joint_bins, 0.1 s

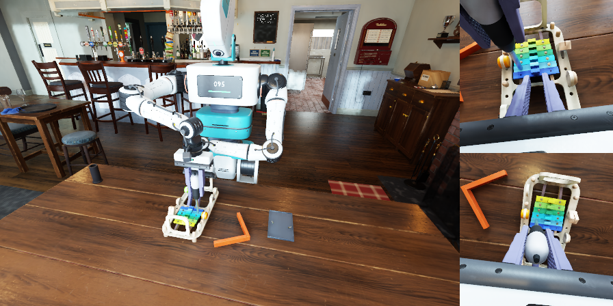R joints 87 13 -100 85 88 -80 73, 459 -16 139, -1 0 -100, -1 -100 0, 34. L joints 42 6 -91 100 2 -94 -89, 420 -48 44, 65 0 -76, -1 -100 0, 25. Torso joints 409. Base. Camera 1101 245 644, -88 -18 -45, -20 98 1

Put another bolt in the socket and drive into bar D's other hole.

128 128 128 128 128 128 128 49 128 128 128 128 128 128 128 49 128 128 128 128
